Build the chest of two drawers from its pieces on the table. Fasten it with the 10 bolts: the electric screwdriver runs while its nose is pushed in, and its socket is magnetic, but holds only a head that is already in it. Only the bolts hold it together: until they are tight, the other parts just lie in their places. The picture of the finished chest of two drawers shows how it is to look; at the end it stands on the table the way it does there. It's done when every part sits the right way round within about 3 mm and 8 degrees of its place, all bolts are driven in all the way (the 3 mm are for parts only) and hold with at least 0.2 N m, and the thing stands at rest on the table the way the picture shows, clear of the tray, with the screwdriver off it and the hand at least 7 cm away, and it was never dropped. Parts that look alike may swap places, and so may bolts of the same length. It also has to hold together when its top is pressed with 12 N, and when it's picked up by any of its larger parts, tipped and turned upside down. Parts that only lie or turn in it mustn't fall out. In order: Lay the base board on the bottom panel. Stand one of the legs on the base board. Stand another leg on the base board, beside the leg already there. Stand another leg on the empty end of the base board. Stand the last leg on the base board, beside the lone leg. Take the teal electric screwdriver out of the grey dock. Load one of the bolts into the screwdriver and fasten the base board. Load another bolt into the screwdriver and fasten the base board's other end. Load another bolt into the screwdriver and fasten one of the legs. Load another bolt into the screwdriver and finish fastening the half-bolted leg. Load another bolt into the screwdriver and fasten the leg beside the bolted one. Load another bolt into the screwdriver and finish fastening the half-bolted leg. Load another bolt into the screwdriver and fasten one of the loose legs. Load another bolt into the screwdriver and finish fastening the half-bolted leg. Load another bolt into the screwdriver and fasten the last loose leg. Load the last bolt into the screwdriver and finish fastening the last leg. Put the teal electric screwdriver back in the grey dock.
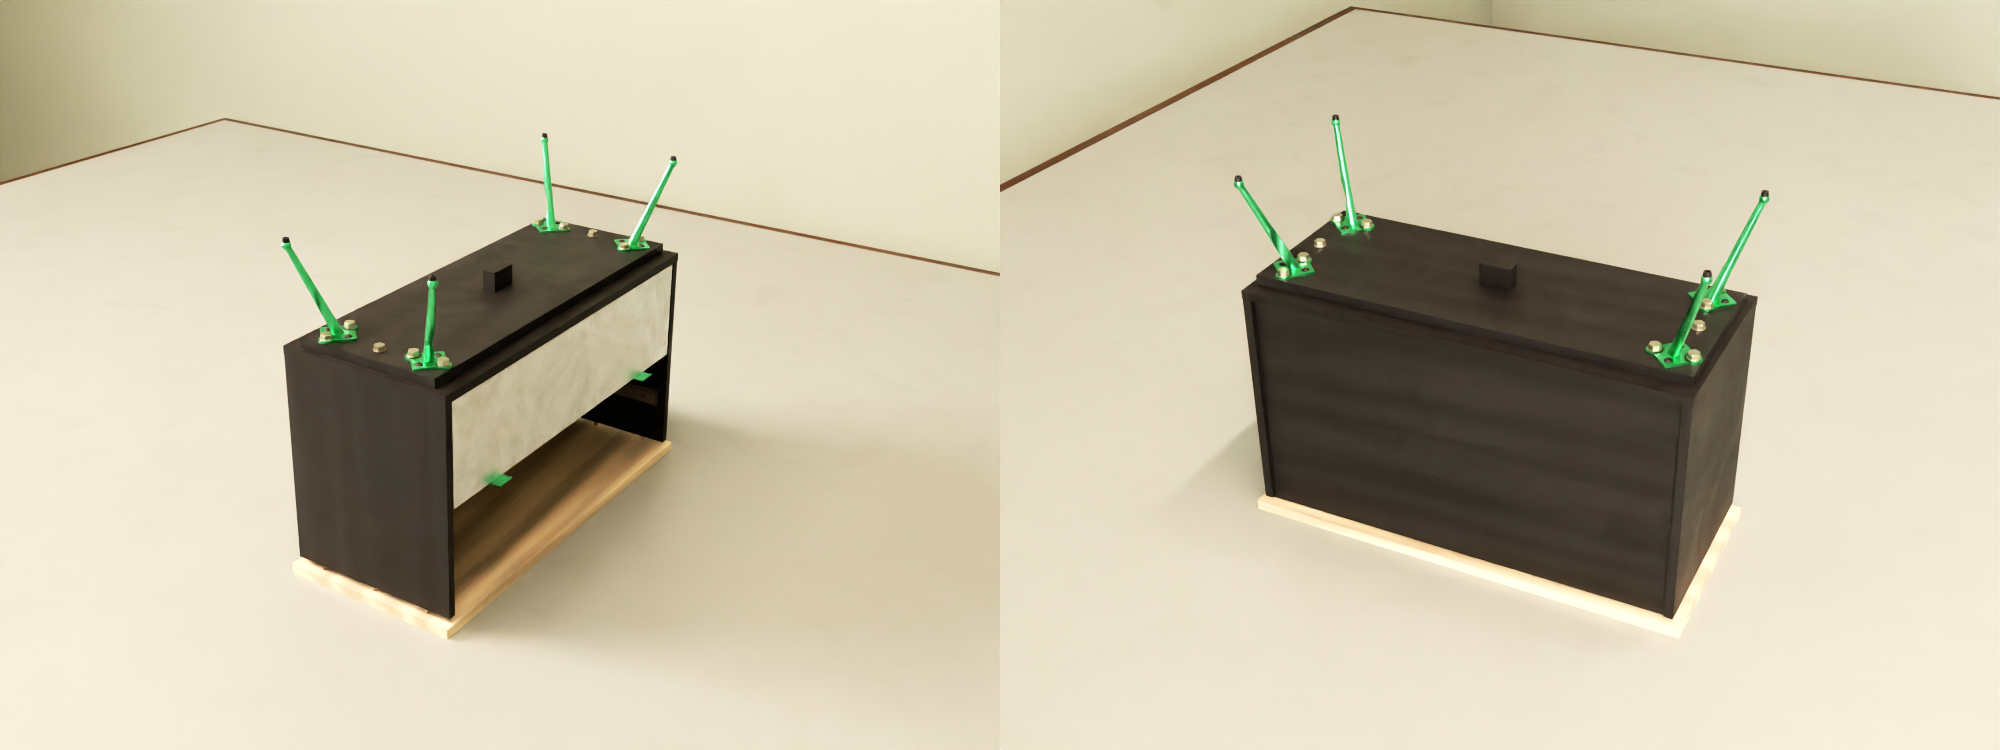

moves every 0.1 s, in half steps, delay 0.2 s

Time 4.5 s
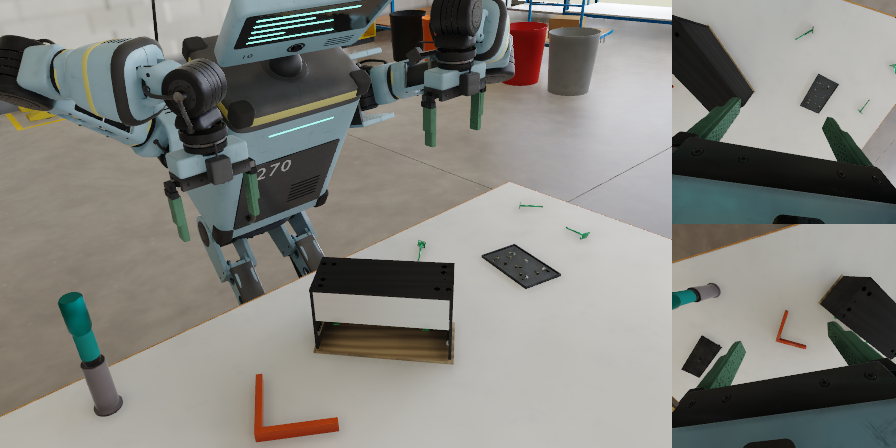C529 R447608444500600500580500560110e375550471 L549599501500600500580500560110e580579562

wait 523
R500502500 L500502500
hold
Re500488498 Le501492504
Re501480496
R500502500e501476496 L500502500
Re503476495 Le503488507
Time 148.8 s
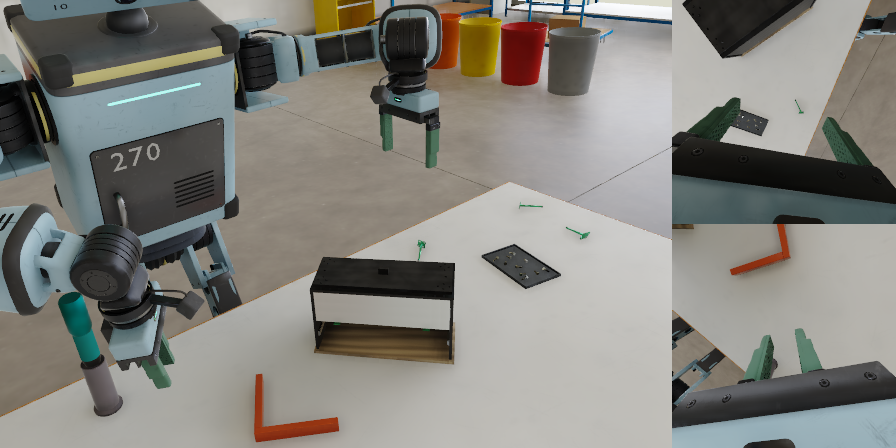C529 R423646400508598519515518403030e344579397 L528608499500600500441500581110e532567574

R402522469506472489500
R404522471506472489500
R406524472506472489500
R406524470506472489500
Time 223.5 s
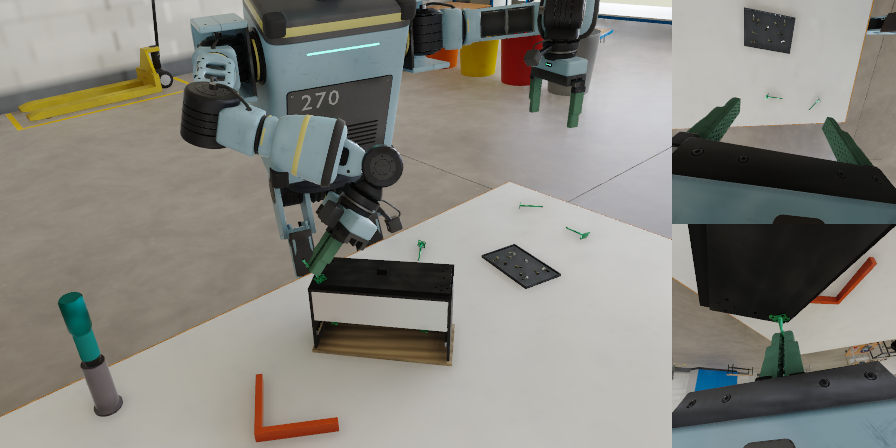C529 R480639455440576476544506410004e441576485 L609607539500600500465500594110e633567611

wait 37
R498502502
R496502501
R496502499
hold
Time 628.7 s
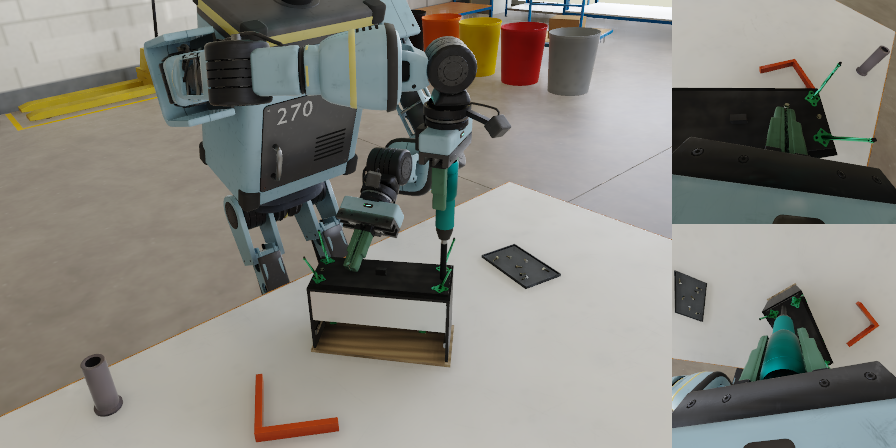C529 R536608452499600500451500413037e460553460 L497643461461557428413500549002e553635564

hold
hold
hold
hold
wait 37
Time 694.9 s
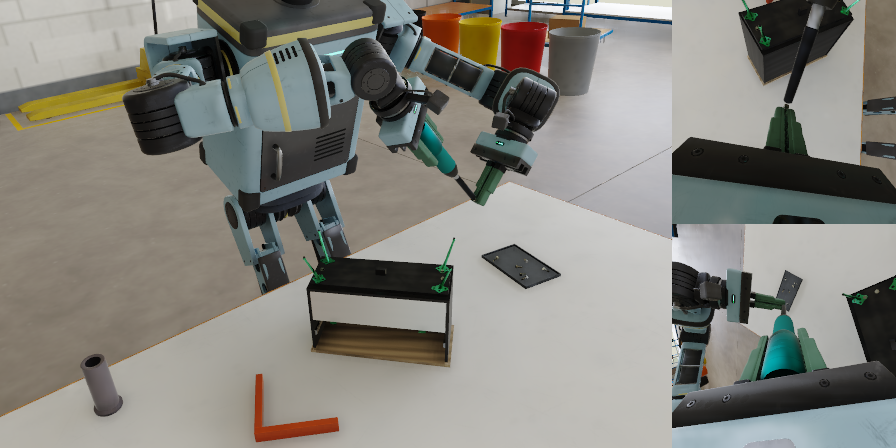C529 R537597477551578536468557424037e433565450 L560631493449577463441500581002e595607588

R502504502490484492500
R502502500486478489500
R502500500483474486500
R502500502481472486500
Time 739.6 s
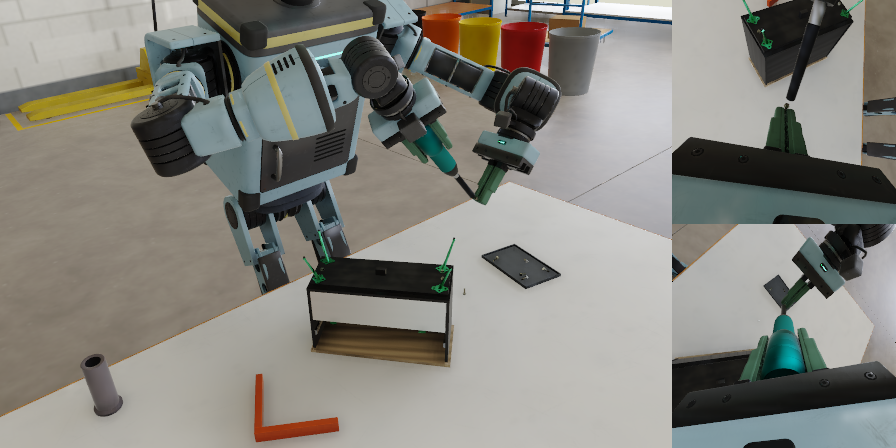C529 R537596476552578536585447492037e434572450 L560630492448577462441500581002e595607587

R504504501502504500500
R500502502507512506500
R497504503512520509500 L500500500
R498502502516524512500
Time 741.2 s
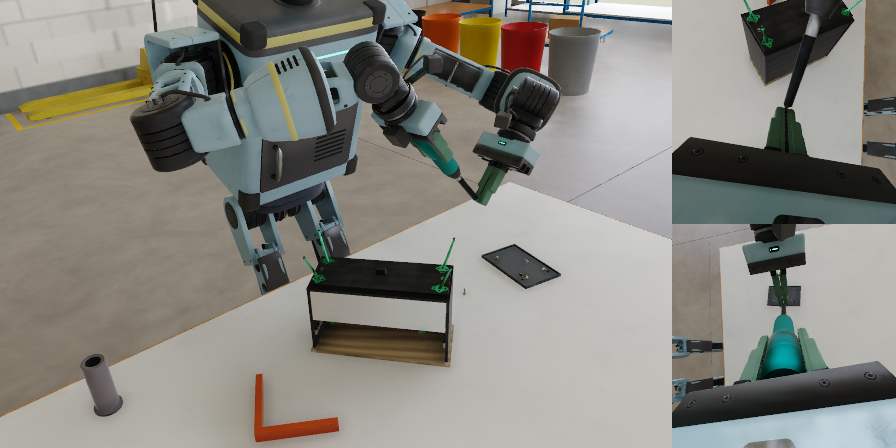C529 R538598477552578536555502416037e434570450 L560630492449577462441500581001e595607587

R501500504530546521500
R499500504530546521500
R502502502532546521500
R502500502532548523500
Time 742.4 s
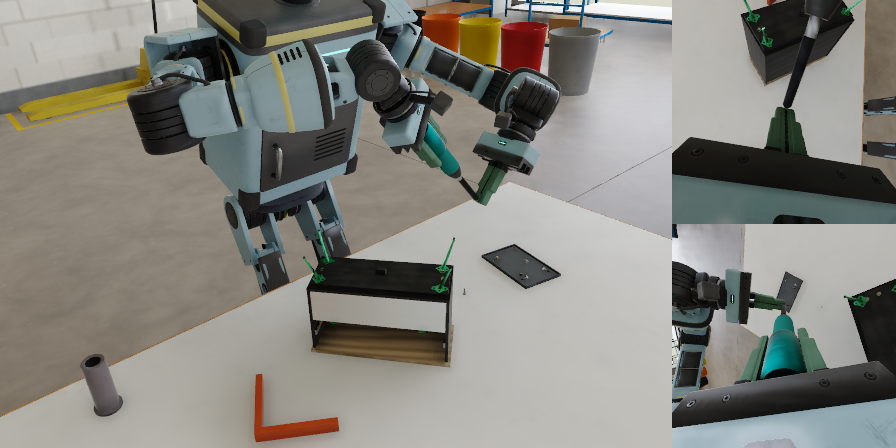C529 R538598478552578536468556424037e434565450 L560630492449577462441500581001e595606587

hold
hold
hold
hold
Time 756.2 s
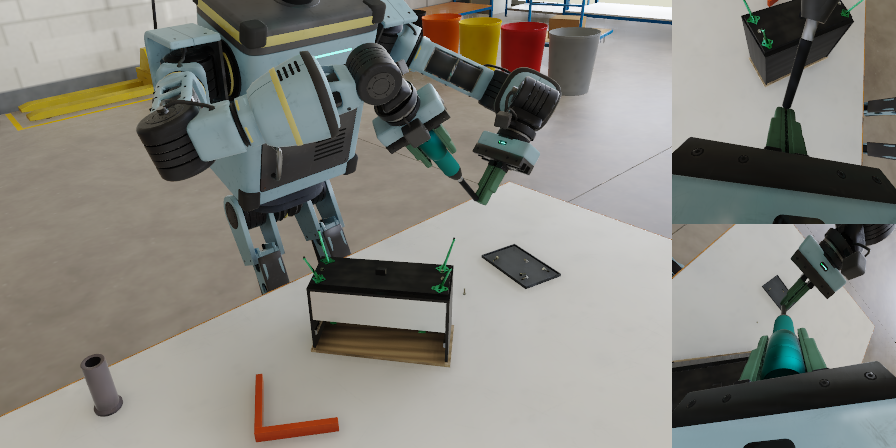C529 R539598476552577536584447491037e436574450 L560630492448577462441500581001e595607587

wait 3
L500502502500500500515
L500502502500500500511
L500500500
hold
hold
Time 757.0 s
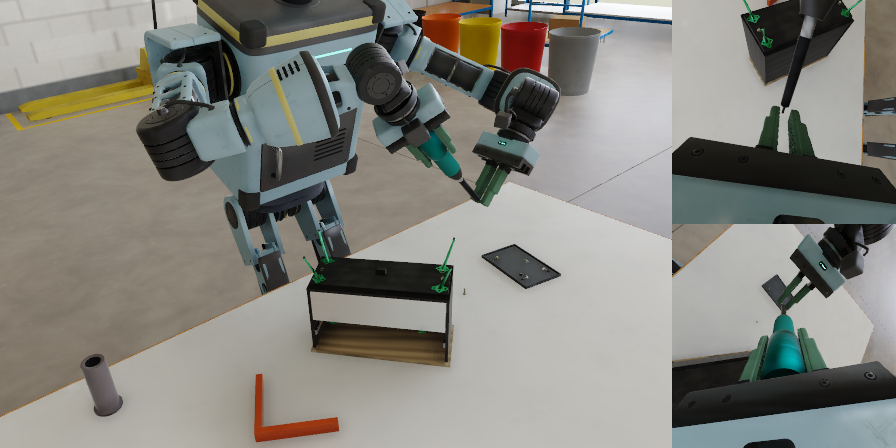C529 R539598476552577536584447491037e435574450 L560630492448577462441500581012e595607588

R497494497 L503498503502500500500
R493488496 L509494508502498500500
R490478492500498502500 L517500514506492499500
R489472485497498505500 L524512522515486499503
R490472481492500510500 L533532528525478497500
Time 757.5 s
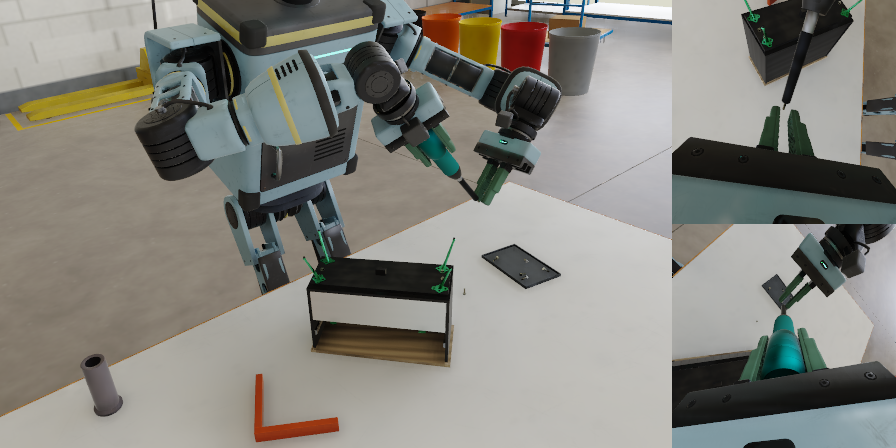C529 R538597475552578536584447491037e435573450 L562630493449577462440499580012e596606589

R492474480486500517500 L538552531532468495495
R496476481483500521500 L540564533534462493500
R498478481483500523500 L539570537535460491500
R500484482483502523500 L539568539533458491500
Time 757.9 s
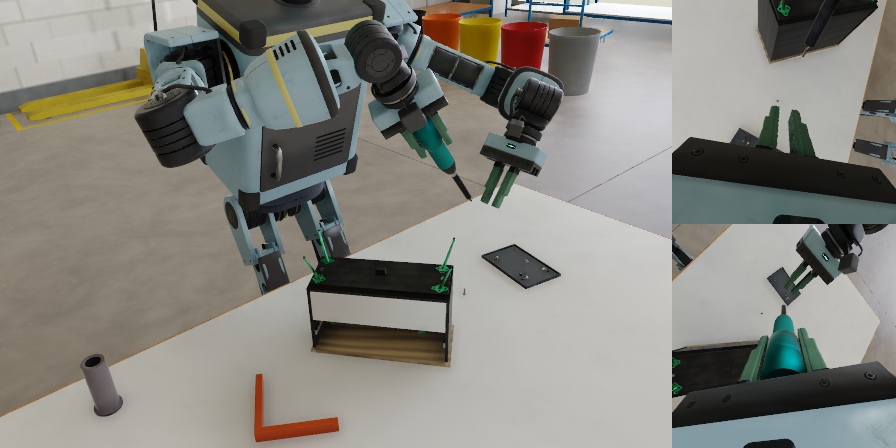C529 R536591471543585530590456496036e439565451 L569638499458585469425487565010e597605592

R504486482483502523500 L539566539533456489500
R506488483482500525500 L539568539532454486500
R508488483482500525500 L538568541528454485500
R507490485483500523500 L540570541526454485500
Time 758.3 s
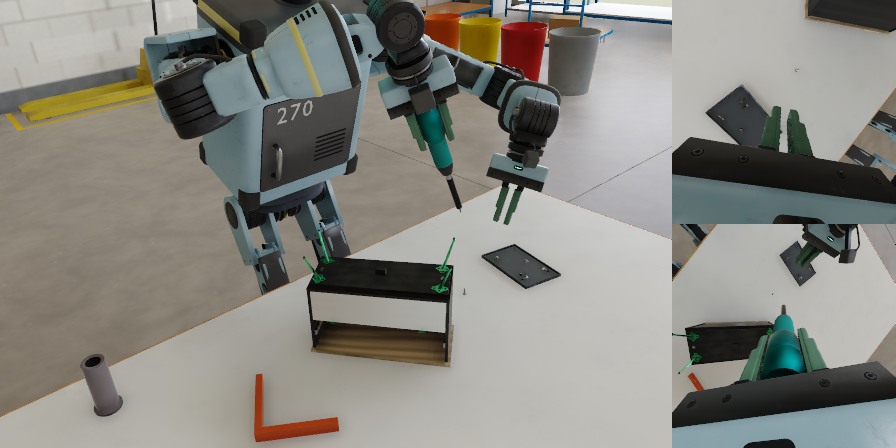C529 R536588467527595518596473500036e449557455 L577653507473594480408481533010e597606595

R505492485481500522500 L543568540524454483500
R505500487483500521500 L541564535520456482500
R504510489486500517500 L537556528518460483500
R504524493489500514500 L528544520513468486500
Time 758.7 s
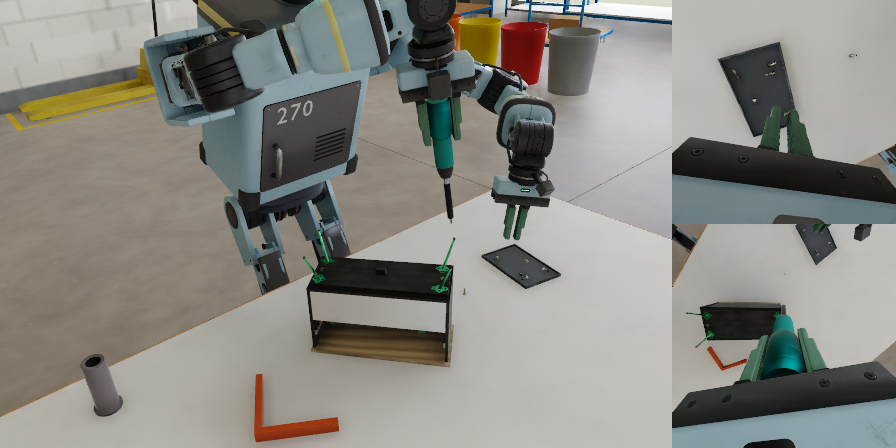C529 R538587464509599504600491502037e459551460 L586668516489599492401489496010e596609597

R503536495494500507500 L521530517508478490500
R500542498497500503500 L512514511504488493500
R500538502 L505504505
R500528502e498508498 L500500502500500500500
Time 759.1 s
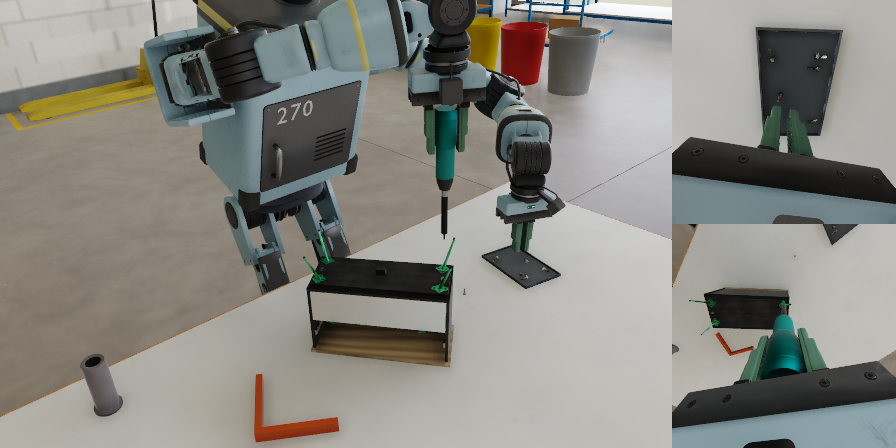C529 R538593462500600498600500503037e462553462 L592677520499600500403499475010e595611597

R500516500
R500506500
R500504500
hold
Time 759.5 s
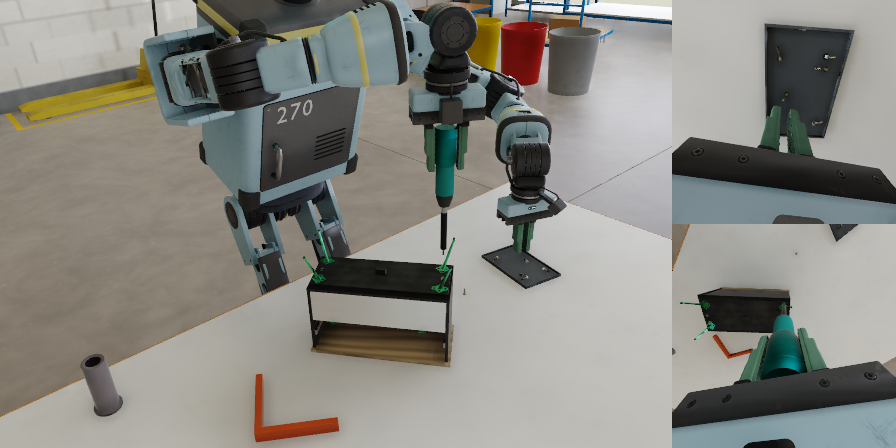C529 R539599462500600497600500503037e462554461 L593677521500600500404500474010e595611597

hold
hold
hold
hold
hold
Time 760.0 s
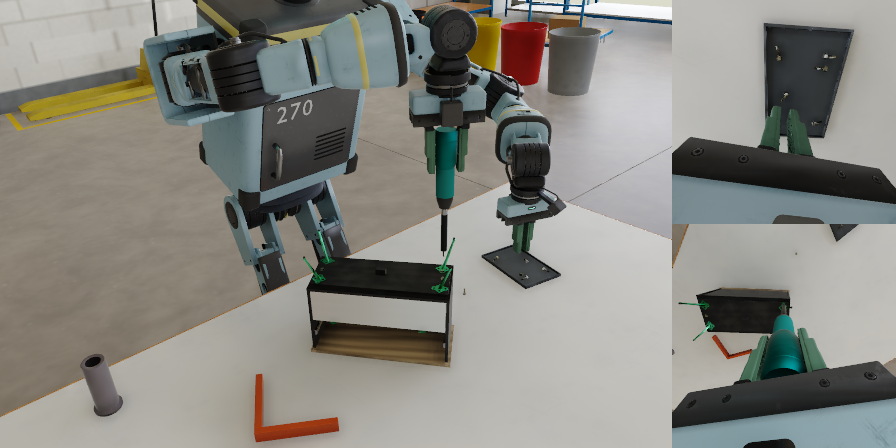C529 R539599462500600497600500503037e462554461 L592677521500600500403500474010e595611597

hold
hold
hold
hold
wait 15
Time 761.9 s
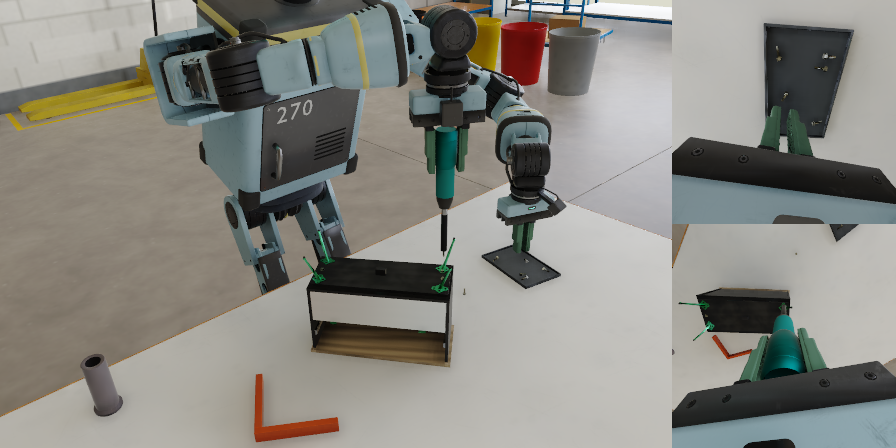C529 R539599462500600497600500503037e462554461 L592677521500600500403500474010e595611597

hold
hold
hold
hold
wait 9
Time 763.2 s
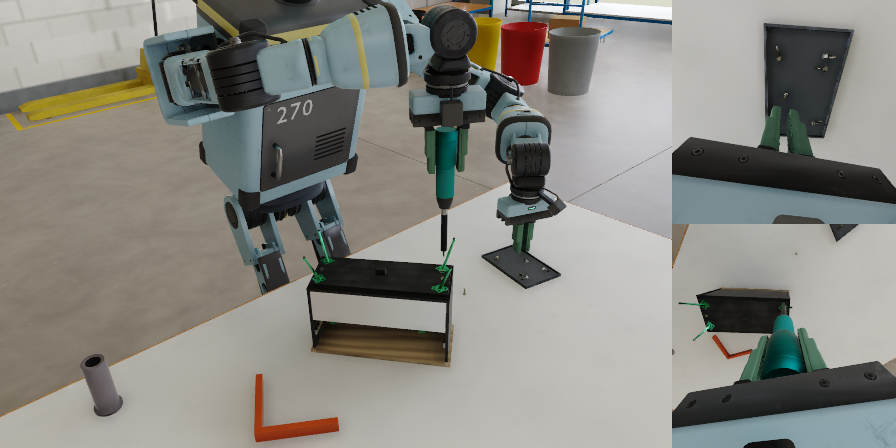C529 R539599462500600497600500503037e462554461 L592677521500600500403500474010e595611597

hold
hold
hold
hold
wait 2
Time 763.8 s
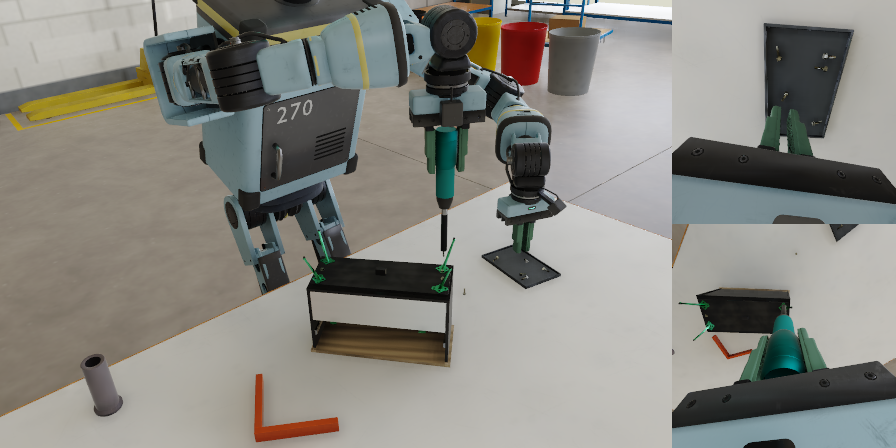C529 R539599462500600497600500503037e462554461 L592677521500600500403500474010e595611597

hold
hold
hold
hold
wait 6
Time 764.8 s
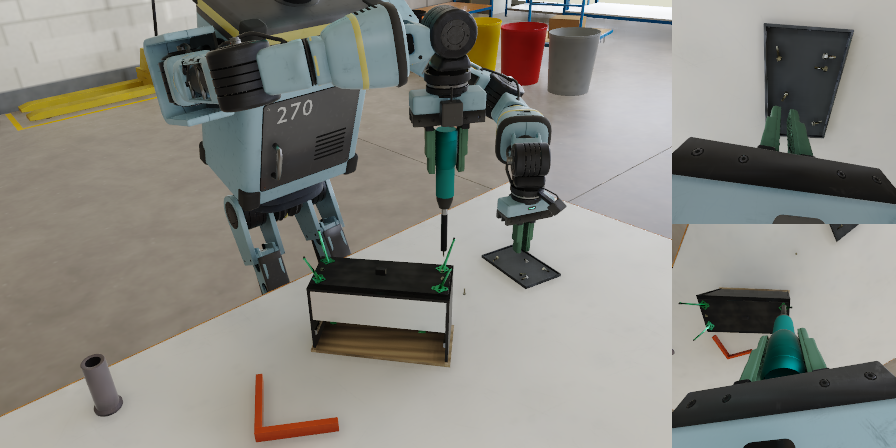C529 R539599462500600497600500503037e462554461 L592677521500600500403500474010e595611597

hold
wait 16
R500500500 L500500498
R500506498 L503504497500504500500
R498512498 L505508495500508500500
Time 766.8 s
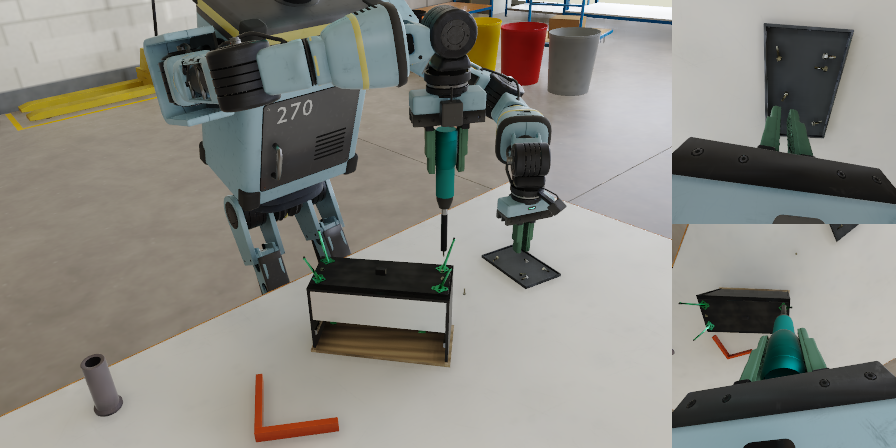C529 R539599462500600497600500503037e462555461 L592677521500600500403500474010e595611597

R500516498 L505514495500508500500
R500516500 L506518493500508500500
R500516502 L503518495
R500512500 L500514498
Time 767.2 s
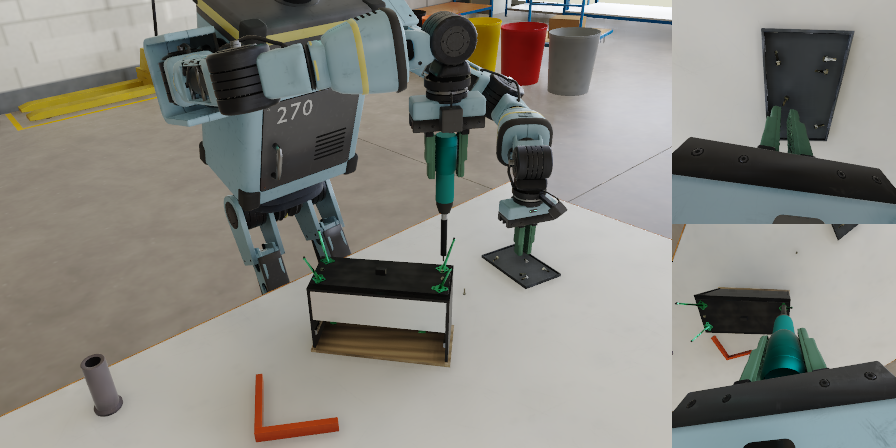C529 R539602462500600498600500503037e462556461 L594679520500600500402500479010e594612595

R500506500 L500512500
R500506502 L500510500
R501504504
L500506500500500500490
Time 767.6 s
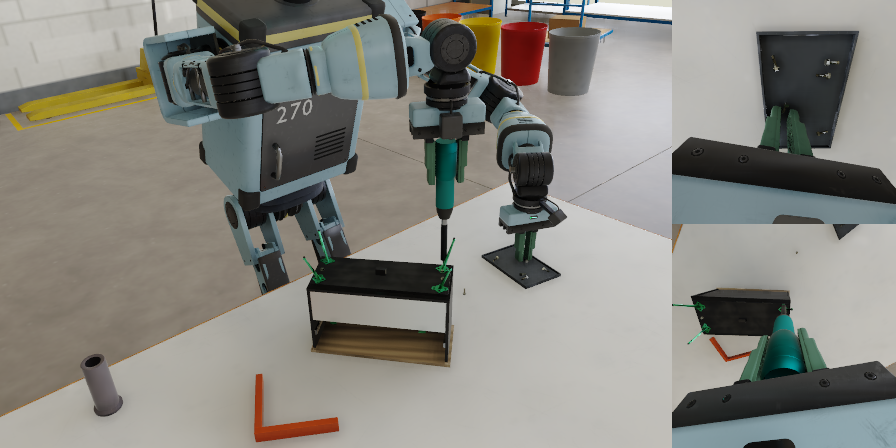C529 R538604462500600497600500503037e462557461 L594682519500600500402500480010e593612595

R500504500
R497504495
R496504491
R496504491
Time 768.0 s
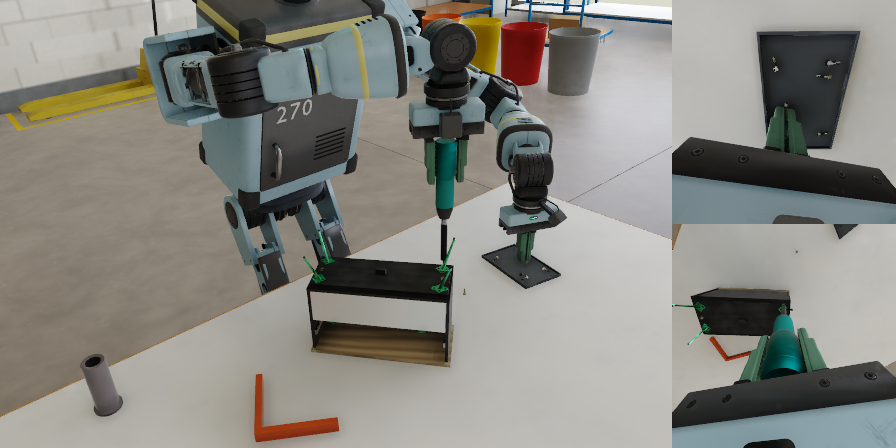C529 R538604462500600497600500503037e461557460 L594682519500600500402500480002e593612595

R501500496
R504496499
R507496504
hold
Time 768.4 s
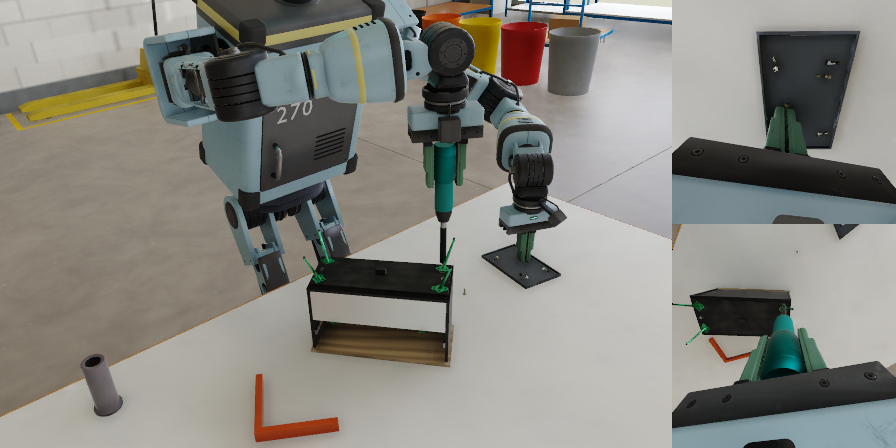C529 R538605461500600498600500503037e461558460 L594682519500600500402500480002e593612595

R502498502
R496498501
R494498501
R494498501
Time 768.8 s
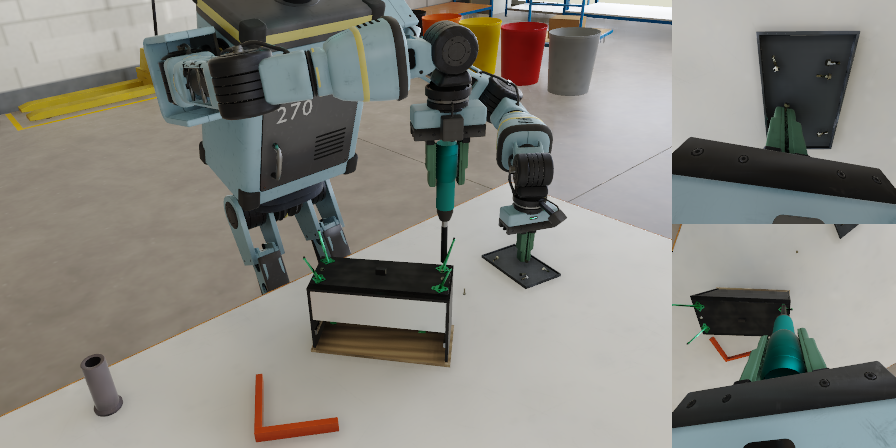C529 R539605462500600497600500503037e462557460 L594682519500600500402500480002e593612595

R498498498
R505498497502500502500
R509498498
R508498500
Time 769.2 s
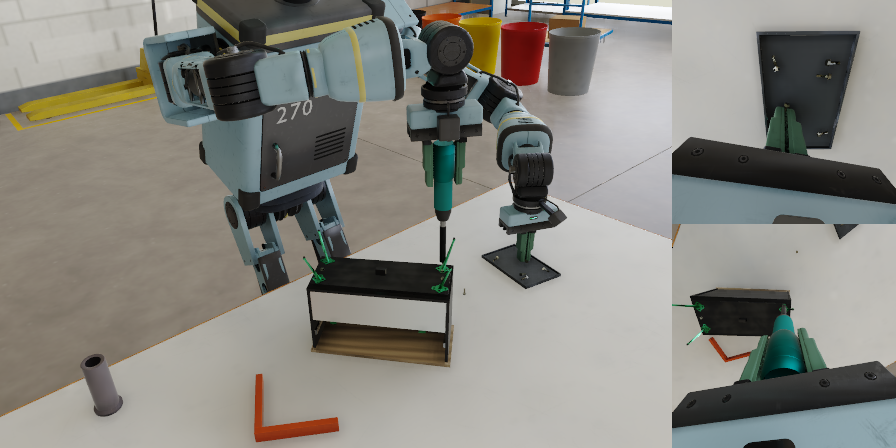C529 R538605461501600498600499503036e461558460 L594682519500600500402500480002e593612595

R504498501
R499498504
R497498505
R497498505
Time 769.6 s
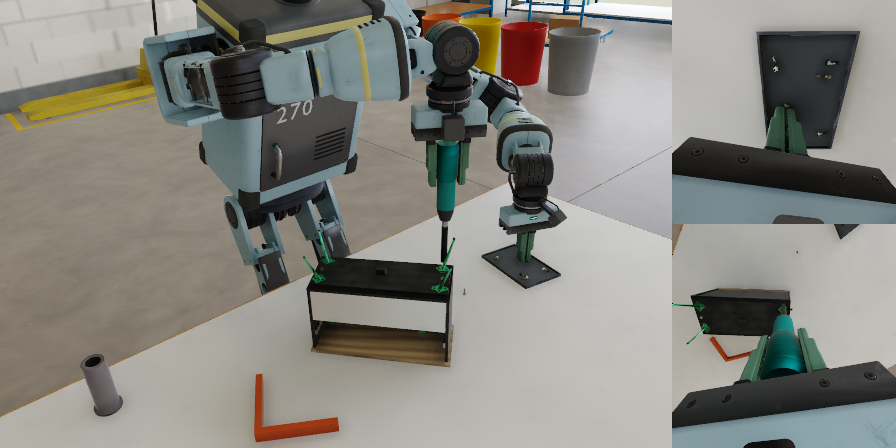C529 R539605461499600498600501503037e462557461 L594682519500600500402500480002e593612595

hold
R500498500
R500498498
R500498498
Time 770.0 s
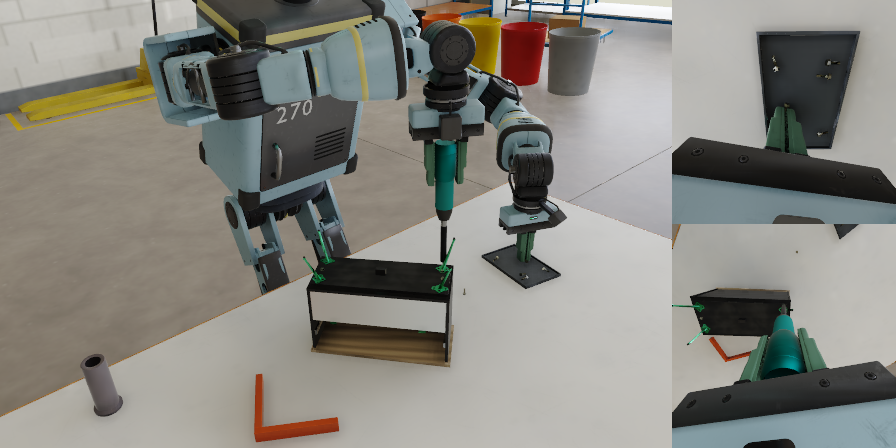C529 R538605462500600497600500503037e462557460 L594682519500600500402500480002e593612595

R500500498
hold
hold
hold
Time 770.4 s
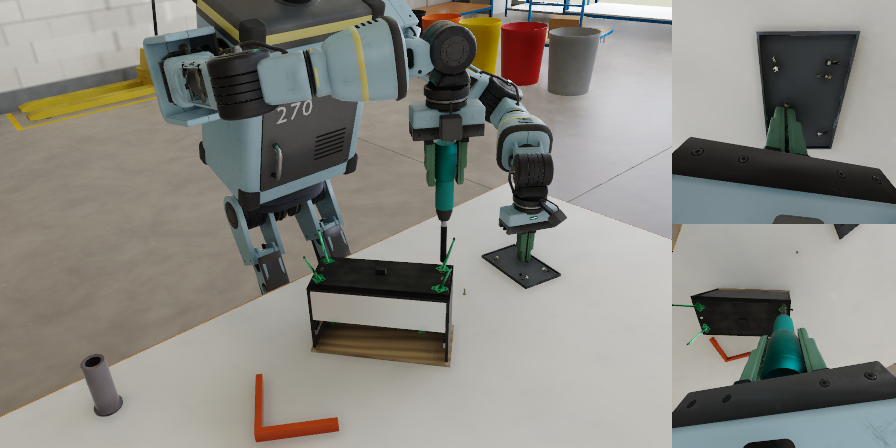C529 R538605462500600498600500503037e462558460 L594682519500600500402500480002e593612595

hold
hold
hold
hold
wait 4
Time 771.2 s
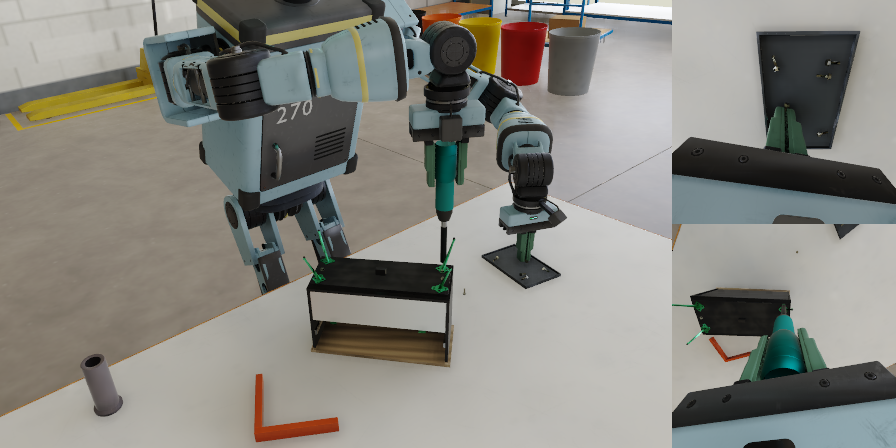C529 R538605462500600498600500503037e462558460 L594682519500600500402500480002e593612595

hold
hold
hold
hold
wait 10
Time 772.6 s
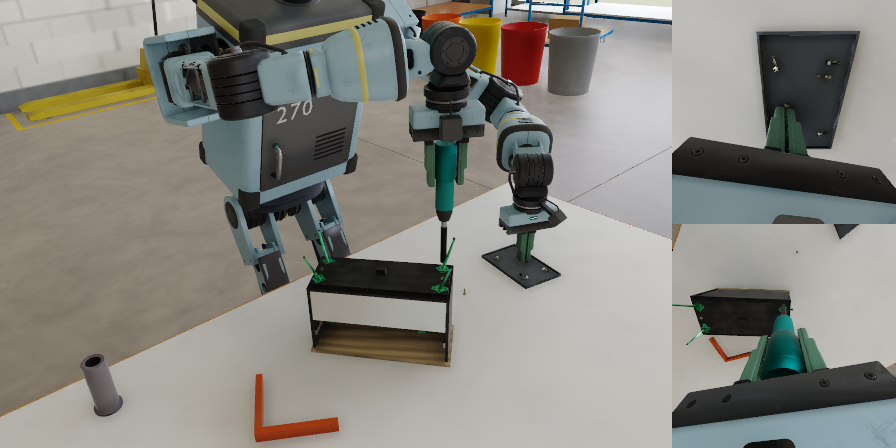C529 R538605462500600498600500503037e462558460 L594682519500600500402500480002e593612595

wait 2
L500502500
R500504500 L498492502
R500508500 L492480498498502502500
R500510502 L476464489493506503500
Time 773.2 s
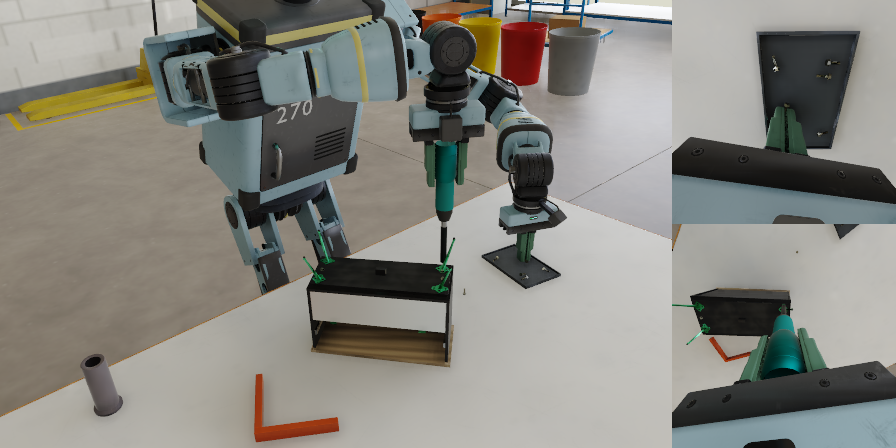C529 R538605462500600498600500503037e462558460 L594682519500600500402500480002e593612595

R500512502 L456454476491510506500
R500514500 L434452463484514509500
R500512500 L418452454479518510500
L412454451477520511500
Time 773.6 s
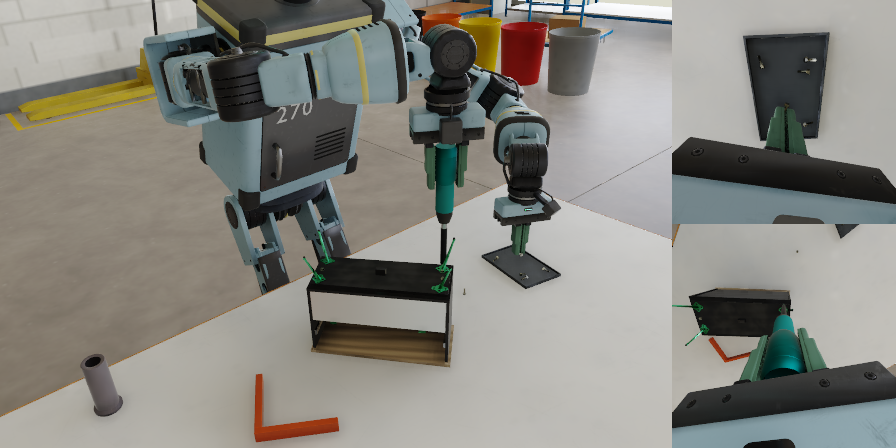C529 R538606462500600497600500503037e462558460 L587674516497600494401496486002e594611595

R500510500 L413454449475518511500
L409456450474518509500
L406456451474520509500
R500510500 L406454453474520509500
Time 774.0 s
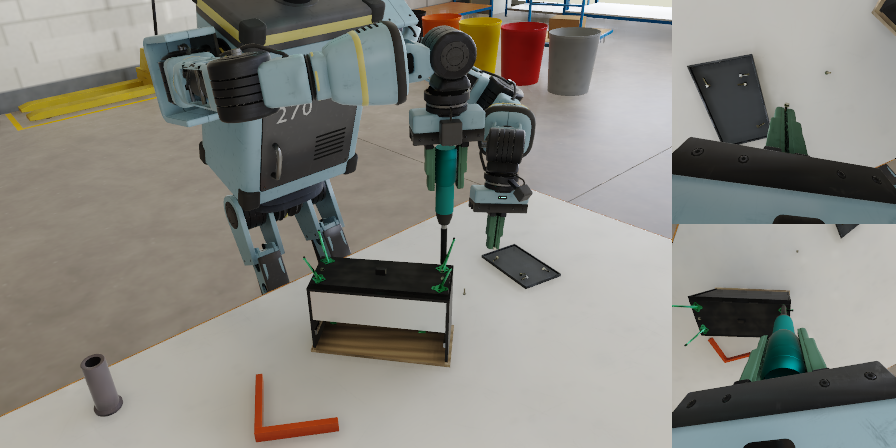C529 R538607462500600497600500503036e462559460 L568664505487597478401487501002e592613591

L406452453472518506500
L408450452472518506500
R498510500 L412450451472516504500e484510460
R500512500 L414450451472516504500
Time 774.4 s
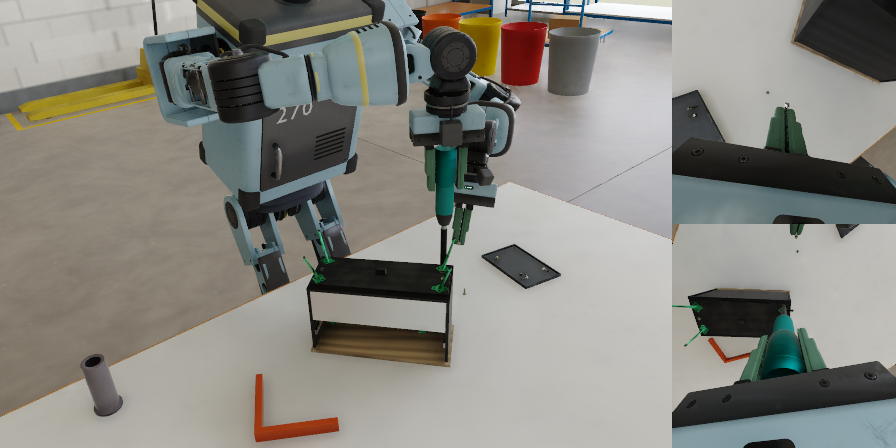C529 R538607462500600497600500503037e462559460 L547653495478589461403485519002e589616585

L414452453471516504500
L414452451471516502500
L414458451471516502500
L415456449469514502500
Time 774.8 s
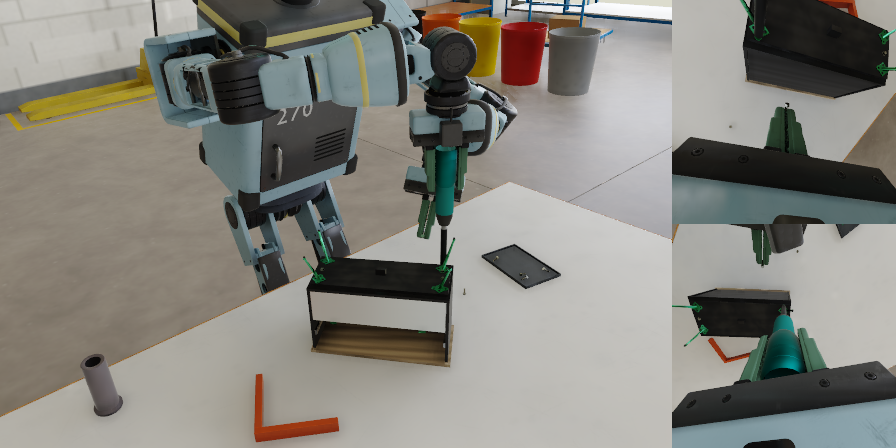C529 R539607462500600497600500503037e462559460 L528642484470579446407488533002e583618576

R498512500 L416456451471514502500
L422462453473512500500
L433480451478508499500
R500512498 L445512449485504501500
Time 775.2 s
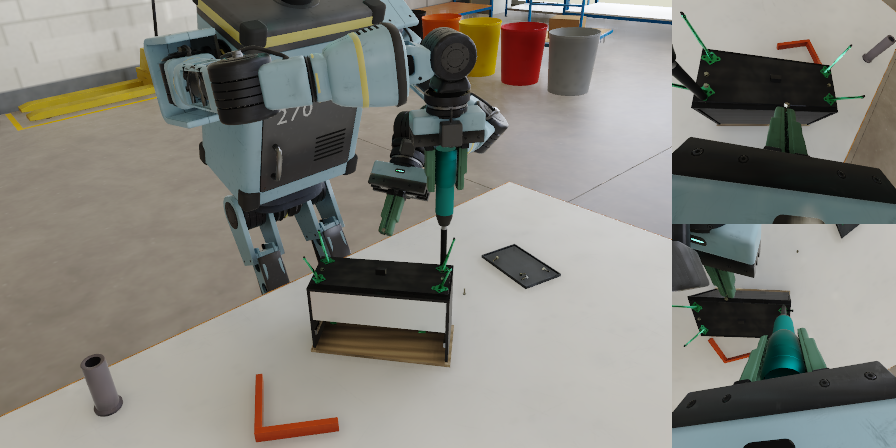C529 R538607462500600497600500503037e462559460 L509633474463566434411495545002e575621566

L459536452492502500500e463512474
R500512500 L472546461
L482544470
R500512500 L491538484
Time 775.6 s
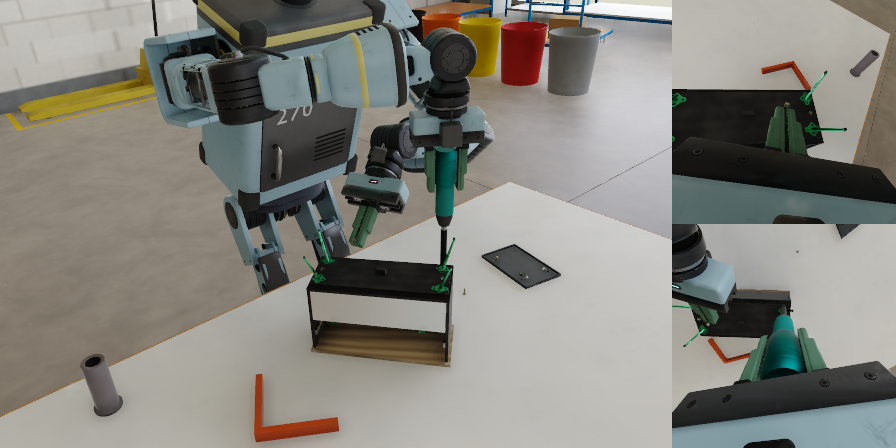C529 R538607461500600498600500503037e462559460 L498636463461559429413500549002e566623559

R500512500 L497528493
L500516498
L502508498
R500512500 L504506499
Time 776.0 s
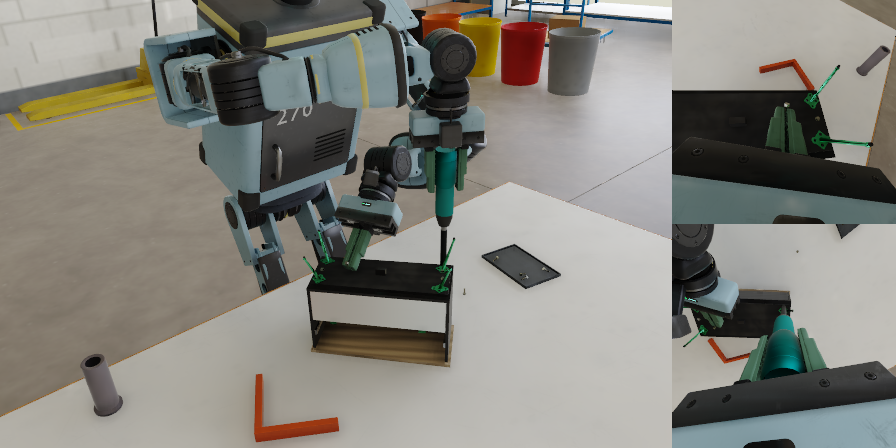C529 R538607462500600497600500503037e462559460 L496643460461559429413500548002e563625559

hold
hold
hold
hold
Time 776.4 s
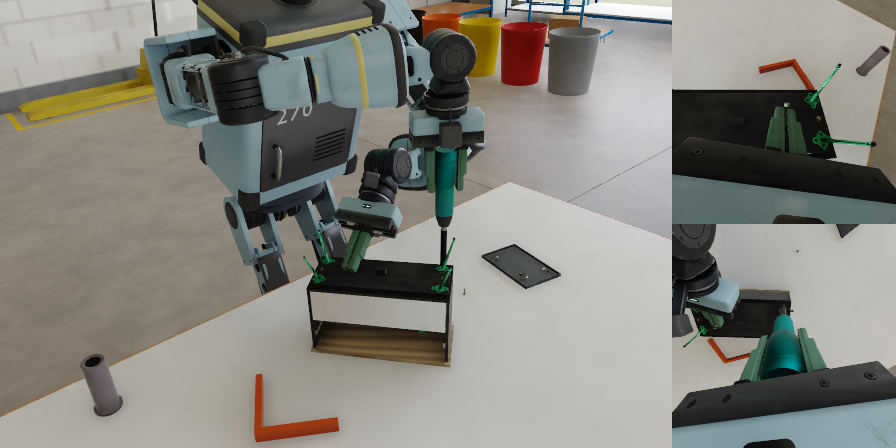C529 R538607462500600497600500503037e462559460 L496643460461558429413500549002e563626559

hold
hold
hold
R500514500
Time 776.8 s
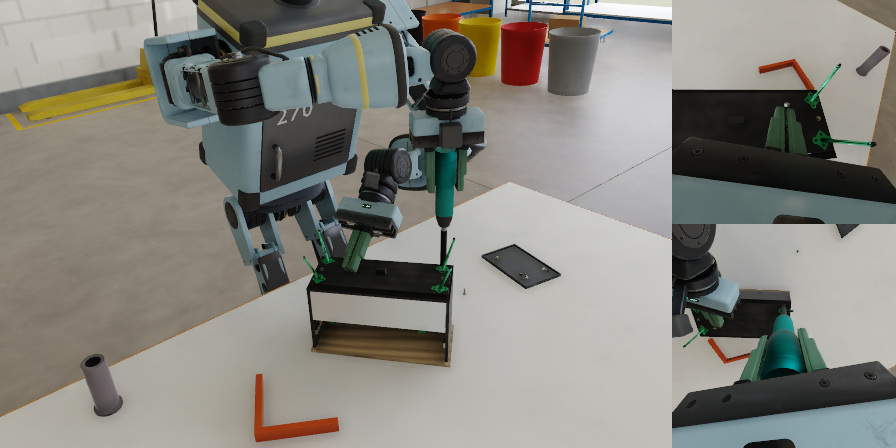C529 R538608462500600497600500503037e462559460 L496643460461558429413500549002e563626559

R500512500
hold
R502512500
hold
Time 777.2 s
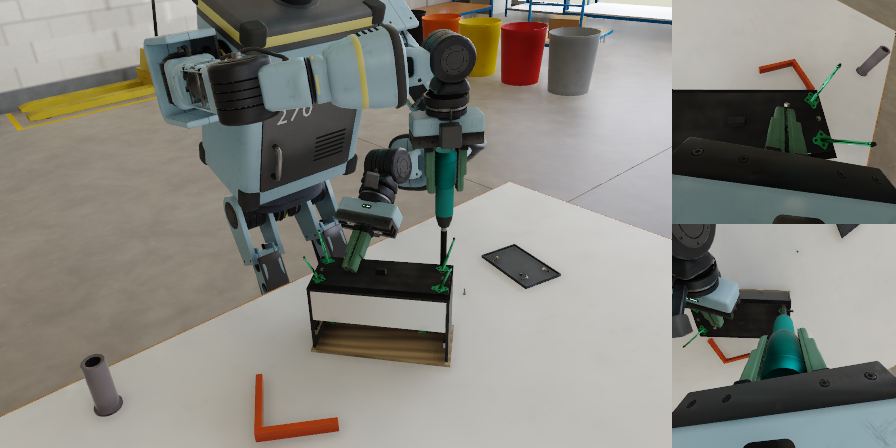C529 R538608462500600497600500504037e462560460 L496643460461558429413500549002e563626559

hold
hold
hold
hold
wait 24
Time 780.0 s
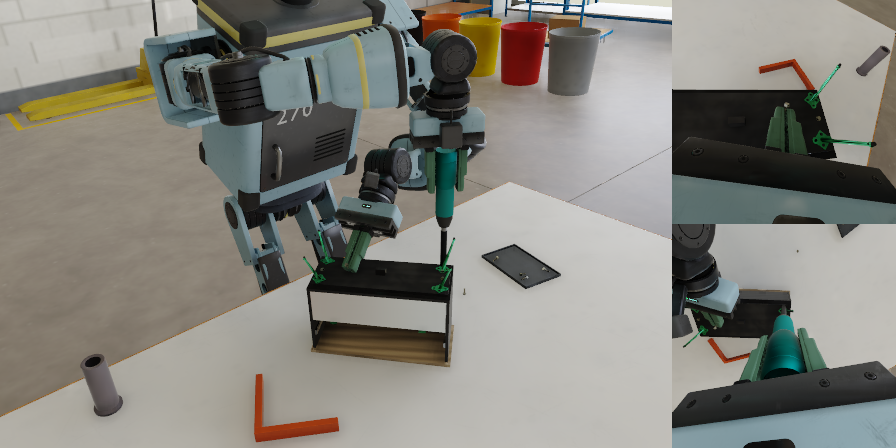C529 R538608462500600497600500503037e462560460 L496643460461558429413500549002e563626559

hold
hold
hold
hold
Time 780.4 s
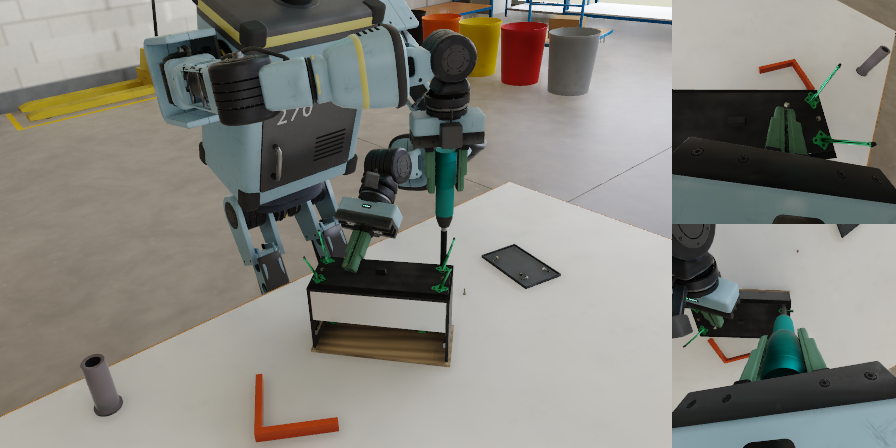C529 R539608462500600497600500503037e462560460 L496643460461558429413500549002e563626559

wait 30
R500496500
R500478500
R500454500
R500428498e502458511
R500422498 L500496500
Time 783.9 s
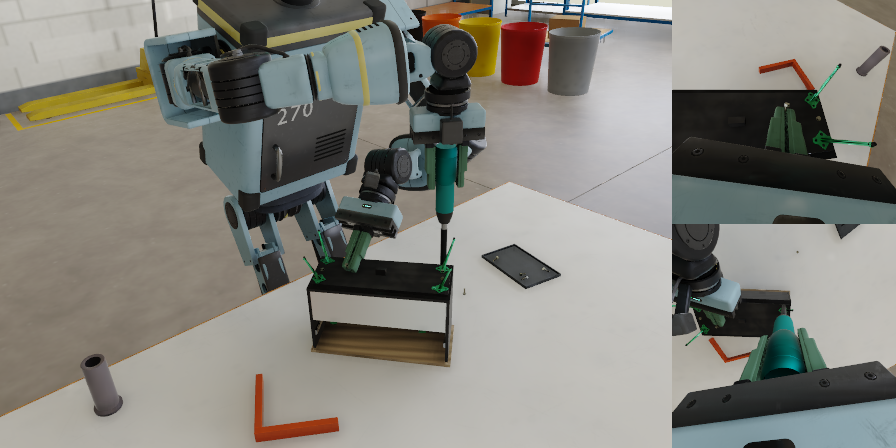C529 R538603462500600498600500503037e462557460 L496643460461558429413500549002e563626559

R498428498 L499484504
R498444500 L501470513
R500462500 L510462521
R502482502 L520462531502502500500
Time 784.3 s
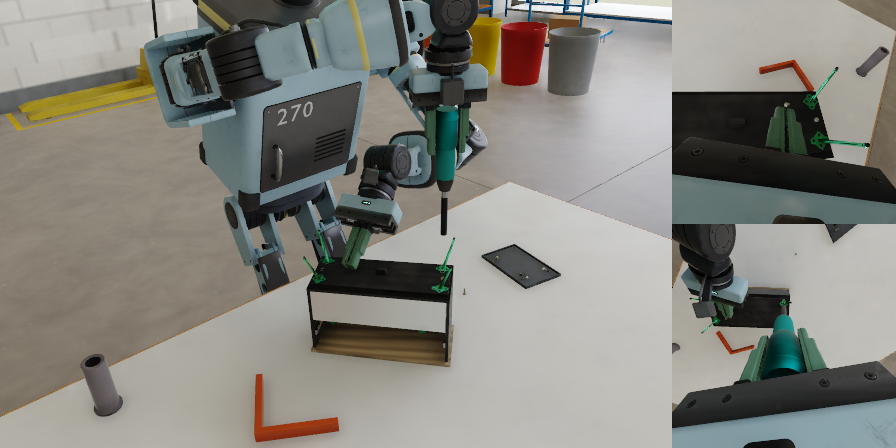C529 R538588461500600498600500503037e463549463 L496640461461559429412500548002e564625559

R502490502 L529464537502504498500
R500494500 L543470538503506497500
R500492500 L557480539505510495500
R500492502500500498500 L574492536508514493500
